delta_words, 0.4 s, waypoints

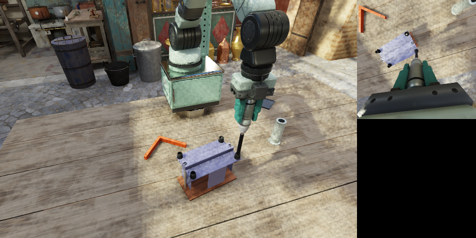R 177 336 454, 0 100 0, 99 0 14, 33. Camera 618, -2 60 80, 100 3 0

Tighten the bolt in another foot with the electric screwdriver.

R down 5 away 1 tipaway 0 close 33
